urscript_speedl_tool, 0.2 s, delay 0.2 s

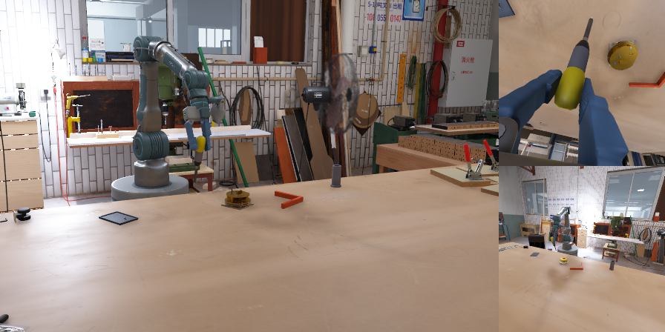R -151 302 1668, 17 93 -31, 87 1 50, 34. Base. Camera 534, 0 22 98, 100 -1 0

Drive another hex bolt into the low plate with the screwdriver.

speedl(in_tool([-0.091, 0.159, -0.008, -0.47, -0.38, -0.88]), a=5)
rq_move(255)
set_base([0.000, 0.000, 0.00])
